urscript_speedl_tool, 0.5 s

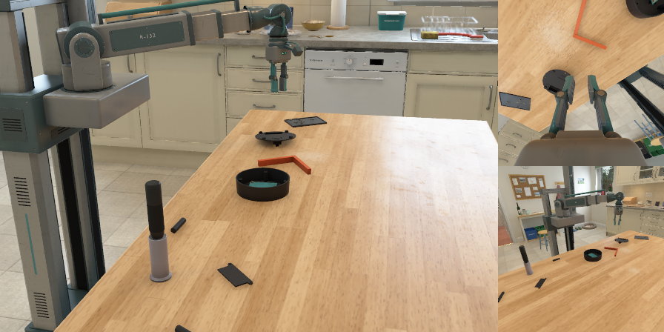R 90 432 1856, 1 100 -8, -77 -5 -63, 24. Base. Camera 674, -1 36 93, 100 2 0

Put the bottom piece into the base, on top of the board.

speedl(in_tool([-0.117, -0.146, 0.056, -0.01, 0.00, -0.17]), a=5)
rq_move(192)
set_base([0.000, 0.000, 0.000])
